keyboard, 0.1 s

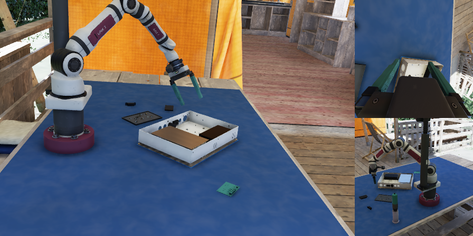R 91 453 1441, 48 86 -21, 77 -52 -36, 80. Camera 557, 3 35 94, 100 -8 0

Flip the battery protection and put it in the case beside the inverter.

> a6 f1 w9 k3 q5 l1
